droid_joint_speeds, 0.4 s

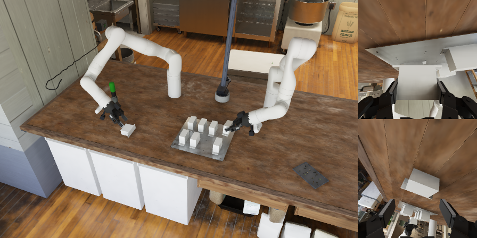R joints -42 56 -12 77 -24 72 -22, 530 -468 75, 0 64 -77, -92 -29 -25, 85. L joints -16 44 -9 129 -71 48 -4, 381 139 91, -2 -79 -61, 99 -11 11, 65. Camera 1689 368 1190, -72 -30 -62, -36 93 -3

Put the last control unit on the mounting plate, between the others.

[-0.04, 0.21, 0.11, -0.22, -0.23, 0.34, -0.58, 0.00, 0.09, 0.19, -0.06, 0.10, -0.36, -0.13, 0.10, 0.35]
